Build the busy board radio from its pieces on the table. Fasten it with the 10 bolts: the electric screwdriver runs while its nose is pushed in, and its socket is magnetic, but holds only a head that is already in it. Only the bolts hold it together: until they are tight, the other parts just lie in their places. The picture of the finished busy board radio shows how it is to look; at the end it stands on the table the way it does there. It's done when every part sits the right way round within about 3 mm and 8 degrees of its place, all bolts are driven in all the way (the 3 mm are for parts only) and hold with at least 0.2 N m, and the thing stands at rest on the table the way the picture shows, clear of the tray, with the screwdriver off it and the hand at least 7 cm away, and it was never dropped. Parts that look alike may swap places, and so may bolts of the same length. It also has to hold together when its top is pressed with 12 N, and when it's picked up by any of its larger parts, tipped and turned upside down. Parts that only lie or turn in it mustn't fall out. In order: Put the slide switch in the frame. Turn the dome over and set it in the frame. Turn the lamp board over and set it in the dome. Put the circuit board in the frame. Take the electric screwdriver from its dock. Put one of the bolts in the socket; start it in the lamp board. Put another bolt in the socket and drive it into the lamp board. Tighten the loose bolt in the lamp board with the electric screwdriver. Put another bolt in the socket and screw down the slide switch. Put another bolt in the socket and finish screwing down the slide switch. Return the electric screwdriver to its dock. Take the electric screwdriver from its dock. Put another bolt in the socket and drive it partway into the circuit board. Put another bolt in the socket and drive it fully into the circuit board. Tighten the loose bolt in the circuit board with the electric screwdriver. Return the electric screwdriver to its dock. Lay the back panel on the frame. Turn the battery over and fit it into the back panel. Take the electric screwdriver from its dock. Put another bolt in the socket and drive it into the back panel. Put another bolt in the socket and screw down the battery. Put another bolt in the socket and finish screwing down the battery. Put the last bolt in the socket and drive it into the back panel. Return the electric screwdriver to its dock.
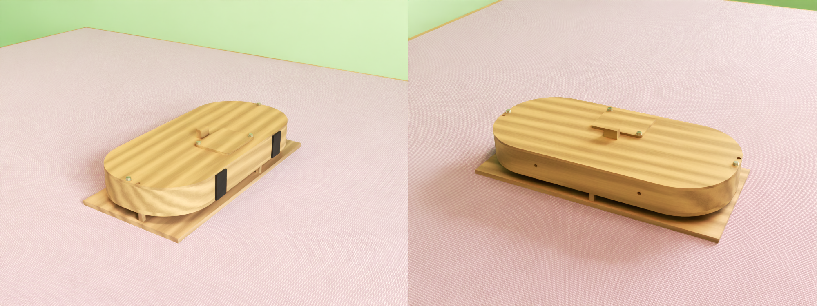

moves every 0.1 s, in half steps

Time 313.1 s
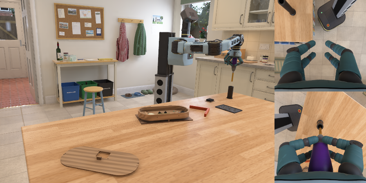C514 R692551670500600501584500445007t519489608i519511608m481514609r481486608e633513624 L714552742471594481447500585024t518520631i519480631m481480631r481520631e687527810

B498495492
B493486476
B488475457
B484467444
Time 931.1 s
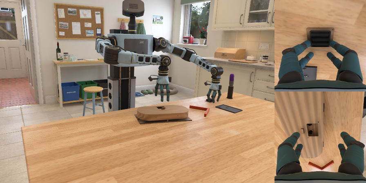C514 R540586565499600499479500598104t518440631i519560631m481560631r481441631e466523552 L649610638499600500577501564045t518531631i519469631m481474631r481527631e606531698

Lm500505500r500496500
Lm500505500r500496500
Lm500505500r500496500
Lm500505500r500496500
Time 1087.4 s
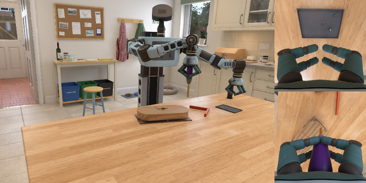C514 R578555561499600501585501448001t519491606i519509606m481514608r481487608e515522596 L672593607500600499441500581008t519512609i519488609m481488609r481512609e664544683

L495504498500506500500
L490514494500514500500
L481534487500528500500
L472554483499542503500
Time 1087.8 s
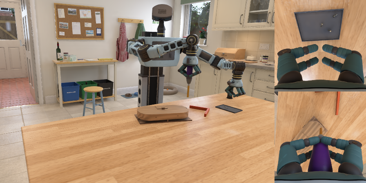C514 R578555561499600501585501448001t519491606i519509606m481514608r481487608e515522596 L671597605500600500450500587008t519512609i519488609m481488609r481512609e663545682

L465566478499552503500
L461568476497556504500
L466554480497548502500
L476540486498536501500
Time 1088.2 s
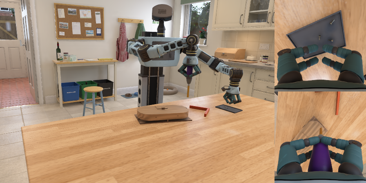C514 R578555561499600501585501448001t519491606i519509606m481514608r481487608e515522596 L665608601497600500478500598008t519512609i519488609m481488609r481512609e660548678

L485522494498520501500
hold
hold
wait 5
L498502501
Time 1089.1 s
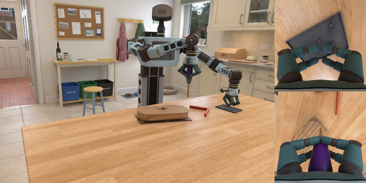C514 R578555561499600501585501448001t519491606i519509606m481514608r481487608e515522596 L664610600497600499484500599008t519512609i519488609m481488609r481512609e659549677

L498508501499498498500
L497518499499496498500
L496526500499494498500
L496528500
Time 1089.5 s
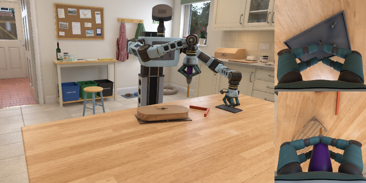C514 R578555561499600501585501448001t519491606i519509606m481514608r481487608e515522596 L664613600497600499482501598008t519512609i519488609m481488609r481512609e658550677

L497524502
L497518502
L499514503
hold
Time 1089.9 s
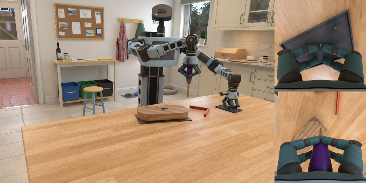C514 R578555562500600501585501448001t519491606i519509606m481514608r481487608e515521596 L664616600498600498481501598007t519512608i519488608m481489608r481511608e658551676

L499512503t500500501i500500501r500500502
Lt500496501i500504501m500503502r500497502
hold
Lt500496501i500504501m500503502r500497502
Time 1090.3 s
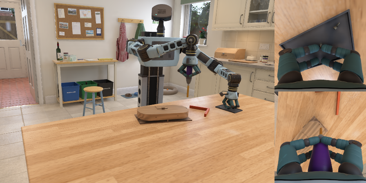C514 R578555562500600501585501448001t519491606i519509606m481514608r481487608e515521596 L664616600498600498481501598001t519508608i519491608m481491607r481509607e657551676

Lt500496501i500504501m500503502r500497502
Li500504501m500503502r500497502
L497506504t500499500i500502499m500502500r500499500
L497504504t500500499i500502498m500502499r500498499
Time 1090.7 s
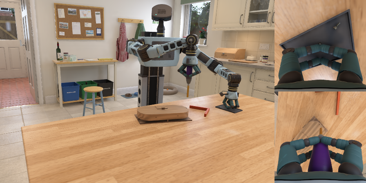C514 R578555562500600501585501448001t519491606i519509606m481514608r481487608e515521596 L664616600498600498481501598000t519505608i519494608m481494608r481506608e658551676

L497504504t500498499i500503498m500504498r500496498
L497502504m500503499
L498500505r500497499
hold
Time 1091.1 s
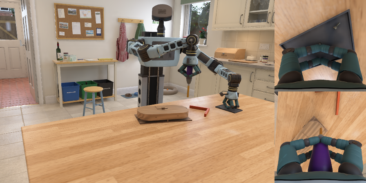C514 R578555561499600501585501448001t519491606i519509606m481514608r481487608e515522596 L664616600498600498481501598000t519505608i519495608m481494608r481506607e658551676

L499498503
L499498503
L499496503t500498499i500504498m500504498r500496498
Lt500497498i500505497m500505497r500495497
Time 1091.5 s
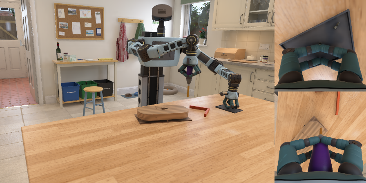C514 R578555561499600501585501448001t519491606i519509606m481514608r481487608e515522596 L664616600498600499481501598000t519505608i519495608m481494608r481506608e658551677

L497492502m500506497
L497488502t500496497i500506496m500506496r500494496
L496482500m500507496r500493496
L497478502i500507495m500507495r500493495
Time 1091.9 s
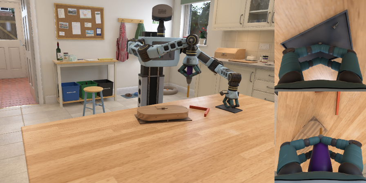C514 R578555561499600501585501448001t519491606i519509606m481514608r481487608e515522596 L664615600498600499481501598000t519505608i519495608m481494608r481506608e658551677

L498472501t500495497m500508495r500492495
L499472503t500495496i500508494m500508494r500492494
L499476503m500509493r500491493
L498484501t500494495i500509493
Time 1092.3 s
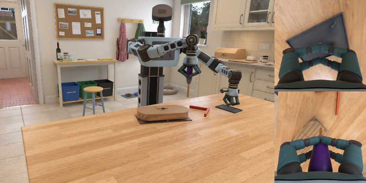C514 R578555561499600501585501448001t519491606i519509606m481514608r481487608e515522596 L664611600498600499481501598000t519504609i519495608m481495608r481505608e659550677

Li500510492m500510492r500490492
Lt500493494
Li500511491m500511491r500489491
hold
Lt500492493i500512490m500512490r500488490
hold
Li500513489m500513489r500487489
hold
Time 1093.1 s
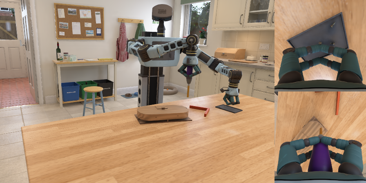C514 R578555561499600501585501448001t519491606i519509606m481514608r481487608e515522596 L664610600498600499481501598000t519504608i519495608m481495608r481505608e659550677

R497498504 L497498502t500491492i500513488m500513488
R498498508501496497500 L493498504499498503500
R500500516503492494500e489500497 L487498510498498505500
R502502524504488491500 L482496513497496506500
R503508535506484485500 L473496517494496510500
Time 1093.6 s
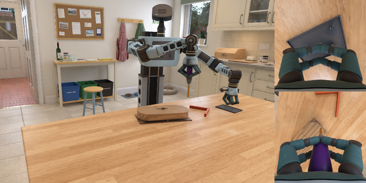C514 R579556563502600503587500451001t519491606i519509606m481514608r481487608e513522596 L663609601495600498480501598000t519504608i519495608m481495608r481505608e659549678

R502512545505480481500e464526493 L466498521493494513500
R505516554508474477500 L460498527492492518500
R506516563509470472500 L456498532491490521500
R510518570510466469500 L451500535490490524500
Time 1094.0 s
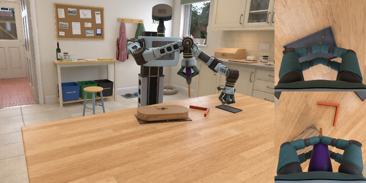C514 R580558572514599507593490464001t519492606i519509606m481514608r481487608e506528595 L656609605487599493476504597000t519504608i519495608m481495608r481505608e661550685

R510520575509464467500 L449500536489490525500e512498550
R511522576508464466500 L447500537490490526500
R509524577505464465500 L446498535490490526500i500513489
R510526575504466463500 L444496536491490525500
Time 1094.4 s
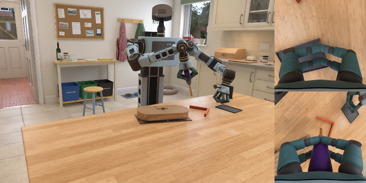C514 R583562584530594516595472483001t519492606i519509606m481514608r481487608e498538596 L647610611473595485469506595000t519504608i519495608m481495608r481505608e663549695

R510526575503466464500 L442498535491488525500
R513524576502466462500i500490491 L442500535492490527500
R513524576501466461500 L442498535491490528500
R512524571499470462500 L443498534491490528500
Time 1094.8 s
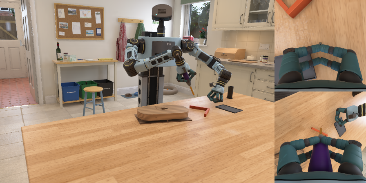C514 R585567597546585524588452501001t519492606i519509606m481514608r481487608e491547600 L637609616460589479462506592000t519504608i519495608m481495608r481505608e664548703

R512522567498472464500 L445498533492490527500
R512522558497478470500 L446498530492490527500
R515524551497480474500 L446496530492492527500
R516526541498486480500 L448496529493492525500
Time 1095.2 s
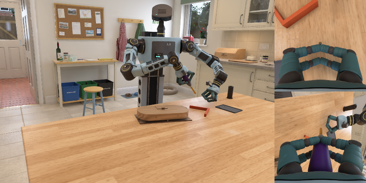C514 R588572607558576530576437514001t519492606i519508606m481514608r481487608e487555605 L628609621448581472456504590000t519504608i519495608m481495608r481505608e664546710

R516524532498490485500 L454496528494494522500t500493494i500511490m500511490r500489490
R513518523500494491500 L461496524495494519500t500495496i500509493m500509493r500491493
R511514515 L467496519495496516500t500497498i500506496m500506496r500494496
R507510508 L473496513498496513500t500499499i500503498m500503498r500497498
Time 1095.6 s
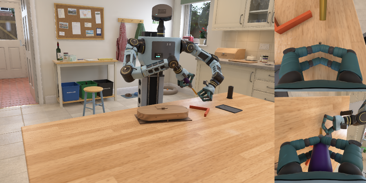C514 R591576612561572533571432518001t519492606i519508606m481514608r481487608e487558608 L620608625440573467452501588000t519504608i519496608m481495608r481505608e664544715

R503506505 L483498510498498508500i500502498
R500502504 L490498506
L496498505499500503500
hold
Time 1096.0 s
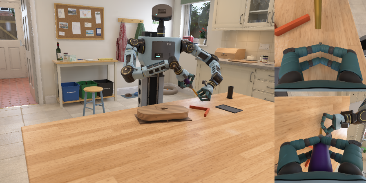C514 R592577613561572533571432518001t519492606i519508606m481514608r481487608e487559608 L618608626438570466451500587000t519504608i519496608m481494609r481506609e663543716

L498498501
hold
hold
hold
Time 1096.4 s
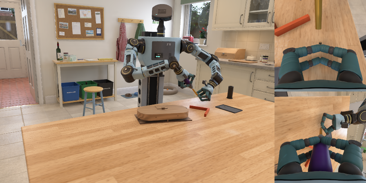C514 R592577613561572533571432518001t519492606i519508606m481514608r481487608e487559608 L618608626438570466451500587000t519504608i519496608m481494609r481506609e663544716

hold
hold
R498498501
R499502503
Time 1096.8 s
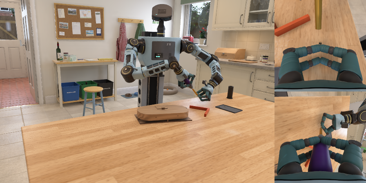C514 R592577613561572533571432518001t519492606i519508606m481514608r481487608e487559608 L618608626438570466451500587000t519504608i519496608m481494609r481506609e663544716

R502506508
R509512511
R512516514
R514516513
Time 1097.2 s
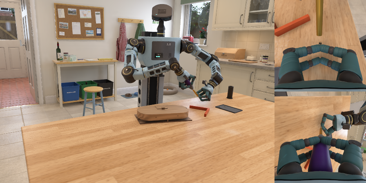C514 R594579614561572533571432518001t519492606i519508606m481514608r481487608e489559609 L618608626438570466451500587000t519504608i519496608m481494609r481506609e663544716

R511512512
R507508508
R503504505
hold
